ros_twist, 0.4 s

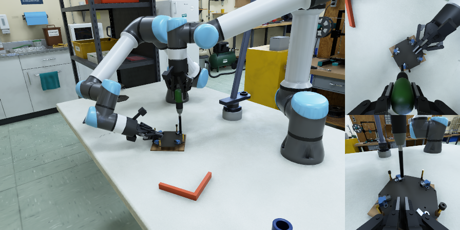R 454 -2 804, -85 27 -45, 32 94 -4, 7. L 352 31 971, 0 0 -100, 38 -92 0, 36. Camera 917 860 1295, -50 -78 -38, -83 55 -5

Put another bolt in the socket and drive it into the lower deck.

right_twist: {linear: {x: 0.000, y: 0.000, z: 0.000}, angular: {x: 0.00, y: 0.00, z: 0.00}}
right_gripper: {position: 0.009}
left_twist: {linear: {x: 0.000, y: 0.000, z: 0.003}, angular: {x: 0.00, y: 0.00, z: 0.00}}
left_gripper: {position: 0.026}
